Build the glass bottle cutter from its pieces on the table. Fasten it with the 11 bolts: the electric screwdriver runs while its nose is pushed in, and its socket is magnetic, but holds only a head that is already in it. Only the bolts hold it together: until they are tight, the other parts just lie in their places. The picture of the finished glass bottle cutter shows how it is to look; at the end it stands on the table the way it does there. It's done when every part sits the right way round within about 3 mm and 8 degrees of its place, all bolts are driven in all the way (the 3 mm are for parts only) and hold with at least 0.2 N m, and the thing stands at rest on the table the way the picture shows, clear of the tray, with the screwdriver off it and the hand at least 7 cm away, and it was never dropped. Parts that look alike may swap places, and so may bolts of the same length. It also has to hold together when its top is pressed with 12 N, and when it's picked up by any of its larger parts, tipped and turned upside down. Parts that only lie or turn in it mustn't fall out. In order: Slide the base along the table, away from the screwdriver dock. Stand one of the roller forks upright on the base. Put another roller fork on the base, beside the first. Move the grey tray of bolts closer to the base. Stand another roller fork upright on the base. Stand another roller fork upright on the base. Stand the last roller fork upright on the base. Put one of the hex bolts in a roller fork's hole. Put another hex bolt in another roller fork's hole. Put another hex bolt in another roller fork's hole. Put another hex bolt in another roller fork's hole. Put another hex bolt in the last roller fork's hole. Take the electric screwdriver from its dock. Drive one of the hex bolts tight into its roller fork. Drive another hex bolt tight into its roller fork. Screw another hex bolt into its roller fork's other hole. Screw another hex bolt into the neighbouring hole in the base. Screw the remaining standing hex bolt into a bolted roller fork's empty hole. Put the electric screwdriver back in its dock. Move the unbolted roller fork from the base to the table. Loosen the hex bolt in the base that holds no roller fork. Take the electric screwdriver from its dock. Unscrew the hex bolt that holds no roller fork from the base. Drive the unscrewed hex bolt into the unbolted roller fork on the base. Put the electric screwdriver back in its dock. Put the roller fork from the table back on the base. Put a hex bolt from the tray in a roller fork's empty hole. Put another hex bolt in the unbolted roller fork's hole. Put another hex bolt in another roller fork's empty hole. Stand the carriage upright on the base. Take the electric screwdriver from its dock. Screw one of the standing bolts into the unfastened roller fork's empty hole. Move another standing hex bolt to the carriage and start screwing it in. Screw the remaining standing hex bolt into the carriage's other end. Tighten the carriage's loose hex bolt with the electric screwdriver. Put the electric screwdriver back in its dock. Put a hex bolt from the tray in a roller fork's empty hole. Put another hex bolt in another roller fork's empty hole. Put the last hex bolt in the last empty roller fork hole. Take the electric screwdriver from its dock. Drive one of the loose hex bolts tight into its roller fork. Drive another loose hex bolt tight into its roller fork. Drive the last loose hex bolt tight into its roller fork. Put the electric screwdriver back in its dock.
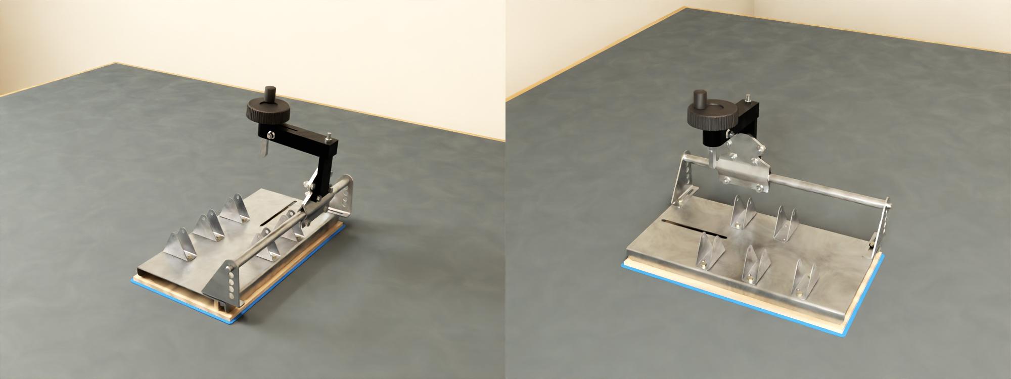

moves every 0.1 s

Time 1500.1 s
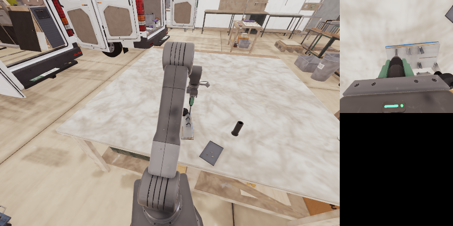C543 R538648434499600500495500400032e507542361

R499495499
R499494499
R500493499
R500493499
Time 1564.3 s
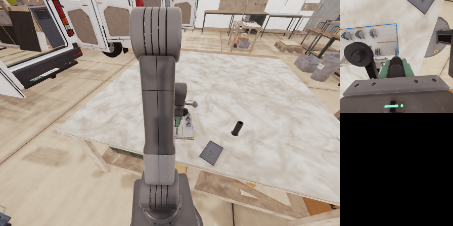C543 R511648385500600500495500400032e493519328

hold
hold
hold
hold
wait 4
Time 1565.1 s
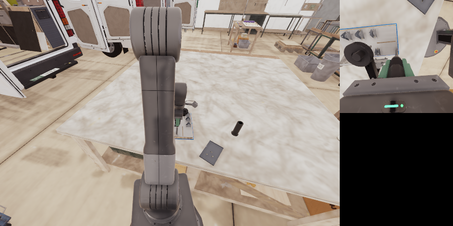C543 R511648385500600500495500400032e493519328

hold
hold
hold
hold
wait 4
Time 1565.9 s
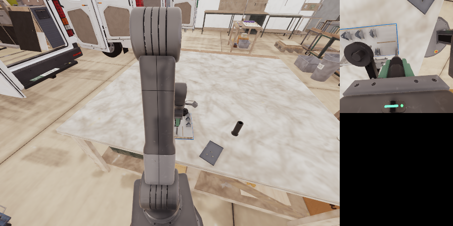C543 R511648385500600500495500400032e493519328

hold
hold
hold
hold
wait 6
